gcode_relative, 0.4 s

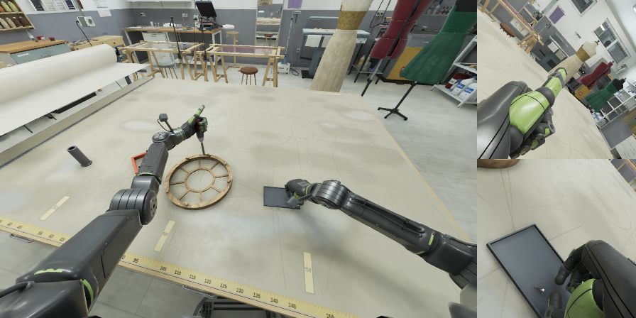R 446 -215 785, 2 1 -100, 96 28 2, 1, tips 17 35 106, 18 59 107, 6 43 74, -10 40 66, -21 39 60. L 718 115 975, 9 -99 -5, -99 -9 -5, 0, tips 65 -95 79, 23 -33 64, 5 -30 63, -11 -29 64, -28 -45 75. Base. Head 0 45. Camera 103 -1 1365, 71 0 -71, 0 -100 0

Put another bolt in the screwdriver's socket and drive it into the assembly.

T1 G91 G1 X0.0 Y0.0 Z0.0 A0.0 B0.0 C0.0 S1.5
T2 G91 G1 X-0.2 Y0.7 Z-1.5
